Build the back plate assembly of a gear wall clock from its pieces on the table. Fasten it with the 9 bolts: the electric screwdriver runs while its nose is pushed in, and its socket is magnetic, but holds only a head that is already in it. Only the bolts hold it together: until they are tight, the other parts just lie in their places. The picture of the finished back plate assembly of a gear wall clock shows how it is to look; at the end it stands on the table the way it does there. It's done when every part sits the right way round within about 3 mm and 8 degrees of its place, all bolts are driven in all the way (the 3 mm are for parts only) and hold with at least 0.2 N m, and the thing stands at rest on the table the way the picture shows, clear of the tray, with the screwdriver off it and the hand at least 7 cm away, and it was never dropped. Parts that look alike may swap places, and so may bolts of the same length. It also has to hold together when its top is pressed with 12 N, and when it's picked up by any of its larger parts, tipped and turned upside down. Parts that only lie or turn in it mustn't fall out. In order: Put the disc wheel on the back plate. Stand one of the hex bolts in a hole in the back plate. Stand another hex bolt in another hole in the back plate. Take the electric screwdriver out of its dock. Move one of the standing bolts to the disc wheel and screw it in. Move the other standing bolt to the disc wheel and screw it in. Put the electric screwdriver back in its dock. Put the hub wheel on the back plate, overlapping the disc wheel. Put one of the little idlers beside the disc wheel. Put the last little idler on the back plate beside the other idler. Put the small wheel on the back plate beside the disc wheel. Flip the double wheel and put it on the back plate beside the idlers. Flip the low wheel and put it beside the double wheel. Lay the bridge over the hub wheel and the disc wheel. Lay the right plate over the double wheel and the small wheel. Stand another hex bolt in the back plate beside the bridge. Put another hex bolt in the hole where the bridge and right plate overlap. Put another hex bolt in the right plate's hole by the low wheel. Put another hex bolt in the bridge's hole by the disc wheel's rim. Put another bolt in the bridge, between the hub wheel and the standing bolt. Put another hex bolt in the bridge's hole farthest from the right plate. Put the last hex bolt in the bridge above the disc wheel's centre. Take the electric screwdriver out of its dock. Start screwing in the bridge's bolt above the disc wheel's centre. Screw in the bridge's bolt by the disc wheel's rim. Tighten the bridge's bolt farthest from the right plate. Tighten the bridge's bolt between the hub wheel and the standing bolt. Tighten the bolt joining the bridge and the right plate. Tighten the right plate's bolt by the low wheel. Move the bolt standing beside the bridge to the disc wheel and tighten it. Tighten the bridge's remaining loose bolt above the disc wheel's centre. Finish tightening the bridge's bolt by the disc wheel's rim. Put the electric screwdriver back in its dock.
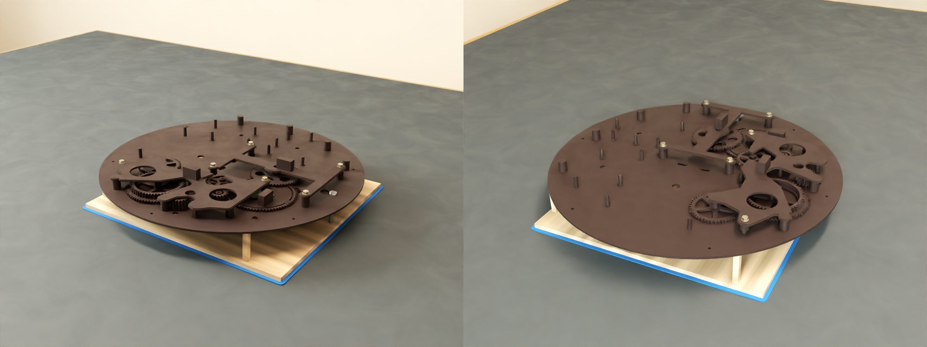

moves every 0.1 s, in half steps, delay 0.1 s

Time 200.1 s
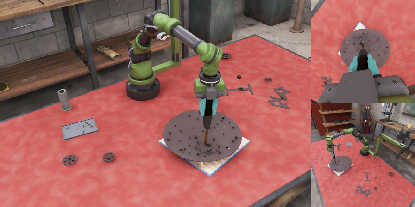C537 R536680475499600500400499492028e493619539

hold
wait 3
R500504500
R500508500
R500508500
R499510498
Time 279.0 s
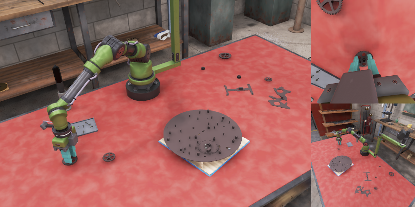C537 R405728470500600499477499403026e452636522

hold
R500500500
hold
R500500500500500500473
hold
R500500500501500502500
hold
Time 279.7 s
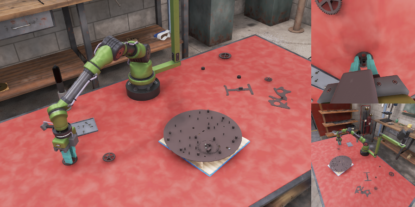C537 R405728470499600499477499403010e452636522

hold
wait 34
R500498500
R500490500
R504480500
R515462502500498500500
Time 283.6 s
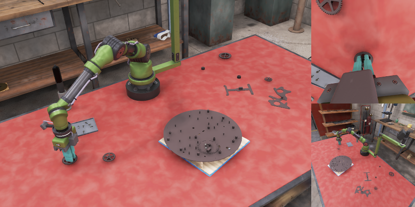C537 R406725470499600500477499403010e453635523

R532448506500496500500
R552436512500494500500
R573436518502494499500
R587448519502492499500
R597464519502490499500e558454539
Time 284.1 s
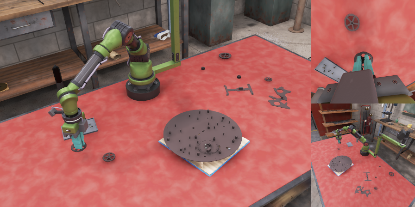C537 R421711473499600499482499402010e463621531

R602480523502490499500
R601494526502490499500
R601502526500488500500
R599504523500488500500
R595504520502490499500
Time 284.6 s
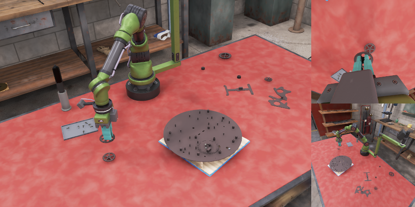C537 R452709480499600499493499400010e476612542

R596504518502492499500e538488526
R601500515500494500500
R606500511
R610500509
R610500509
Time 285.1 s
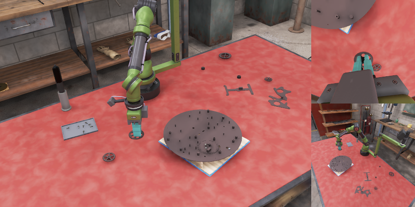C537 R477709483499600499497499400010e486610549

R607498509
R605498505
R604500501e544512506
R604500501
R603500499
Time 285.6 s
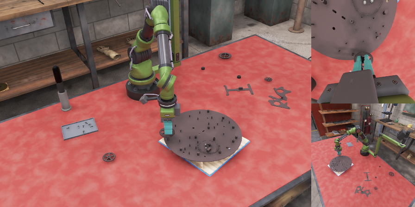C537 R507709484499600499497499400010e497612551

R605500498
R604500496500498500500
R601500496
R598502498500500500500
R587506500
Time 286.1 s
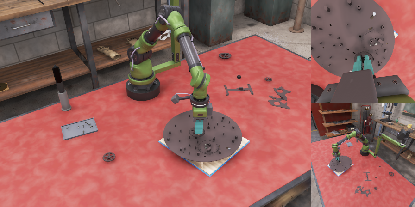C537 R535709483499600500497500400010e509620549

R570514499
R550522497
R527522497e521522496
R510518496
R501510497
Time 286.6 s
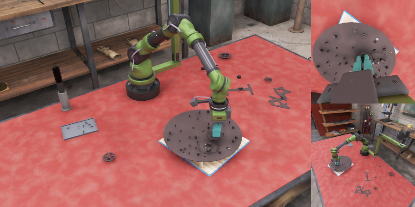C537 R547713483499600500497500400010e515627547

hold
hold
hold
R500500500
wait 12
R497504499
hold
hold
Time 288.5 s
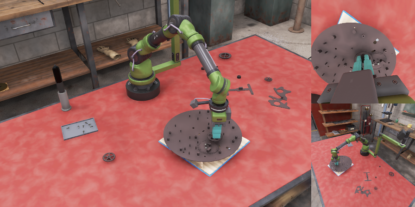C537 R546714483499600499497499400010e515627547

hold
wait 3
R500504500
R500508500
R500510500
hold
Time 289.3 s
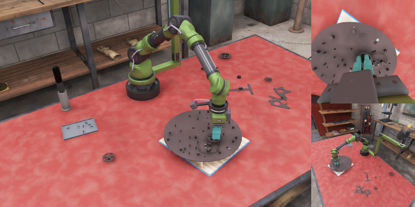C537 R546715483499600499497499400010e515627547

hold
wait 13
R500502500
R501506497
R501510497
R499508498
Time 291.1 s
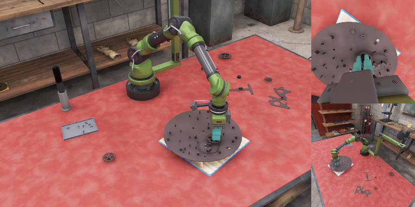C537 R546717482499600500497500400010e516628546

R499506498500500500500
R499506498
R499506498
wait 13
R499502498500500500514
R499502498500500500507
hold
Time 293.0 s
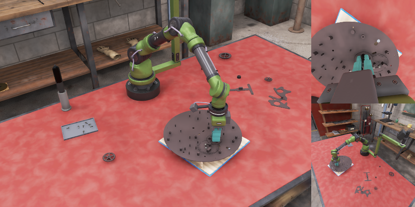C537 R546718482499600501497501400010e516628546

hold
hold
hold
hold
hold
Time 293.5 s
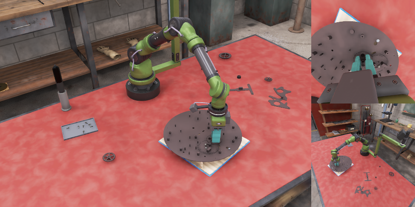C537 R546718482499600500497500400017e516628546

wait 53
R500498500
R501490502
R502478503500500500515
R503464508
R504460521
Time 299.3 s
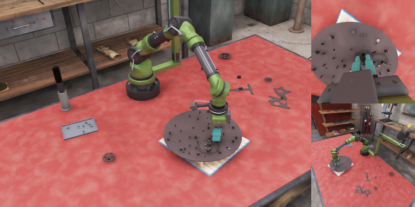C537 R546715483499600500497500400017e515626547

R508466542
R514478564
R519488583500498500500
R522494595
R526498602
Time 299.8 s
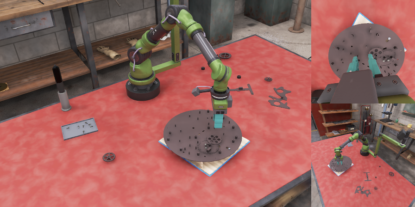C537 R550708499499600500498500400032e513616560

R528498605
R527498603
R523498601500498500500e492480555
R523500597
R522500595
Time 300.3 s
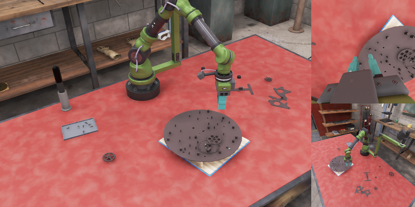C537 R558708530500600500499500400032e510610575

R523500594
R529500595500498500500e487490520
R536500595e492494510
R542500594e500500507
R542502594e508504505
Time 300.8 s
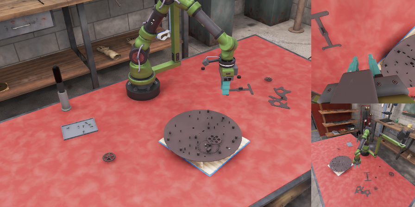C537 R566708553500600499500499400032e507608581

R541502592502498499500
R544500593e518510505
R545498595e522514501
R546498589e528518504
R547502591500498500500e533522508
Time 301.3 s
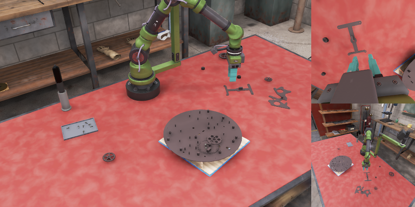C537 R579708581500600500501500400032e512611583

R547506591e539528506
R546512589e544534503
R543526584e548540505
R535542575e548544505
R524550558501498497500
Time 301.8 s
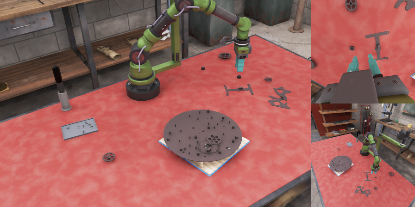C537 R591712603500600500502500400032e525621585

R515548535e531534500
R508536516
R504520502
R500508500
hold
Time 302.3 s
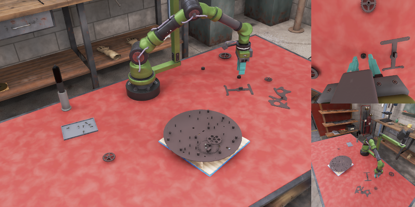C537 R594722610501600500502500400032e530626585

hold
hold
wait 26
R502506499
R503514501
R500524500e512514493
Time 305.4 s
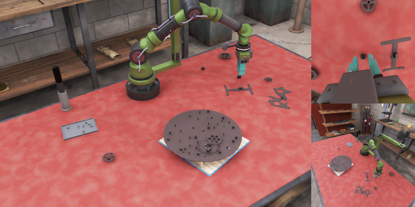C537 R594723610501600500502500400032e530627585

R499530498
R499526498
R500516500
R500508500
hold
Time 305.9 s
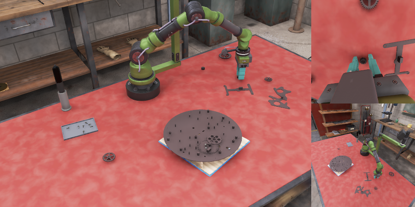C537 R594729609501600500502500400032e532630584

hold
hold
hold
R500500500500500500468
hold
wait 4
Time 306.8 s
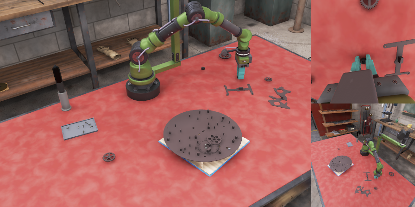C537 R594729609501600500502500400019e532630584

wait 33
R500498500
R498492501
R498484501
R495468492
R491452478
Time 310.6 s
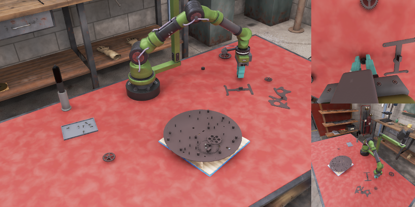C537 R593723608501600500502500400019e531627584

R481442458
R471436438
R461442423
R453454418
R450472413499500503500
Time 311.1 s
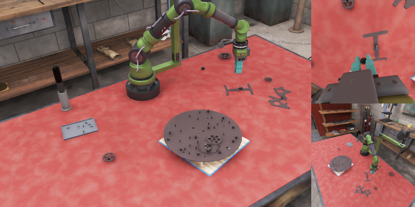C537 R584709592501600500502500400019e517615576

R451486410
R448498410
R445504409
R449504407
R452500408
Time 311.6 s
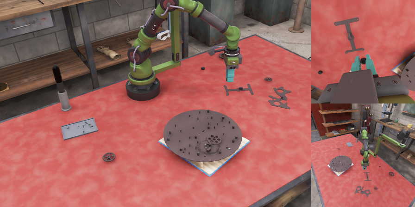C537 R570708567501600500502500400019e504608568

R452500408
R451502406
R452502405
R454500404
R456500403
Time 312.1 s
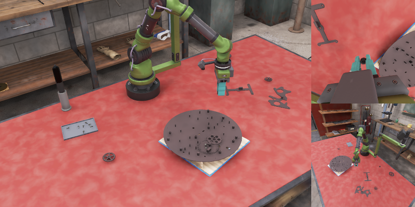C537 R555708538500600500502500400019e496607562

R456500403500498500500
R457502402
R461504404500498500500
R461502404500496500500
R459500405500496500500
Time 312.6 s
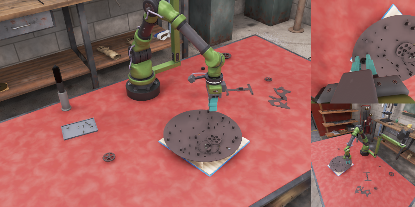C537 R545709514500600500505500400019e492609553

R461500404500496500500
R465500402497496499500
R467498403497496499500
R468498404500496500500
R466500408500496500500
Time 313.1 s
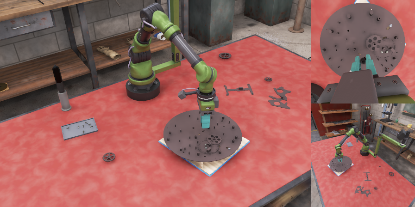C537 R534709485500600500509500400019e490616540

R466504415500496500500
R472514433
R479526452499498498500
R489528471
R497522488
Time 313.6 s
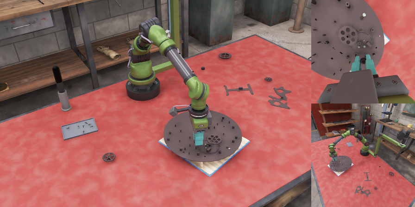C537 R528714471501600500511500401019e488625531

R501512497
R500504500
hold
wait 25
R498500501
hold
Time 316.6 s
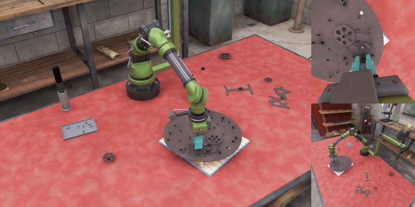C537 R528715471501600500511500401019e488626530

hold
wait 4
R500502500
R500506500
R502508499
R502506499
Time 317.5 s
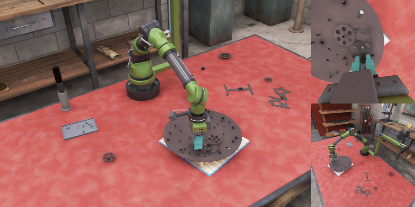C537 R528716471501600500511500401019e489626530

hold
hold
R500500500
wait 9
R500502500
R500504500
R500506500
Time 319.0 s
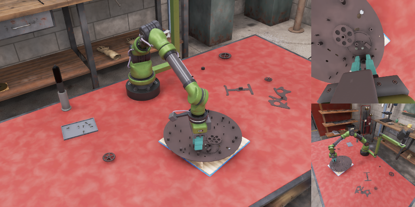C537 R528716471501600500511500401019e489626530

R499508498501500502500
R499506498
R499504498
R499504498
hold
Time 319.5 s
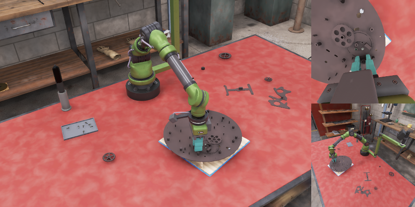C537 R528718471500600501511501401019e489627529

hold
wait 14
R499500498500498500500
R499498498500494500500
R499498498500492500500
R499500498500492500500
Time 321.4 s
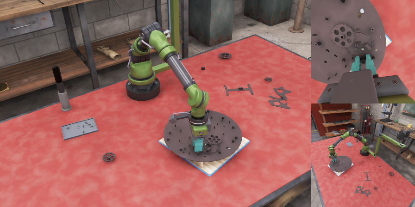C537 R528718471500600501514501401019e489627529

R499500498499490498500
R497500499499490498500
hold
R499500498500502500500
R499500498499510503500
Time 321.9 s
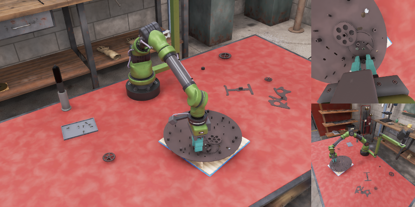C537 R528718471501600501519501402019e488627529

R499500498498512501500
R499500498500514500500
R499500498500514500500
R499500498500514500500
R499500498500514500500
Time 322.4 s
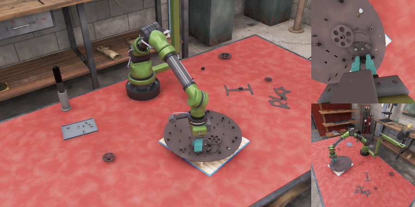C537 R528718471501600501508501400019e489627529

R499500498498510501500
R499500498498500501500
R499500498500492500500
R499500498500488500500
R499500498498488501500
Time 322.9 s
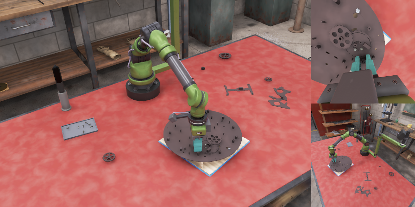C537 R527718471501600501507501400019e489627529

hold
hold
R499500498500498500500
hold
hold
